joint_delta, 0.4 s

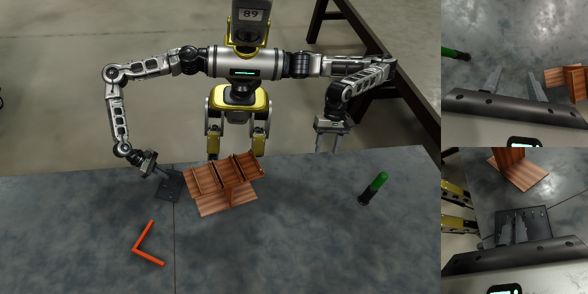R joints 72 76 -107 91 -31 52 -108, 389 -298 823, 11 77 -63, 99 -12 3, 6. L joints 134 74 -116 127 -90 81 52, 408 291 1063, 42 0 -91, 0 -100 0, 50. Torso joints 395. Base. Camera 1067 -77 1880, -62 0 -78, -4 100 3

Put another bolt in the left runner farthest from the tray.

R666546532702186516844494 L496502497503494495502500 T504 B500500500
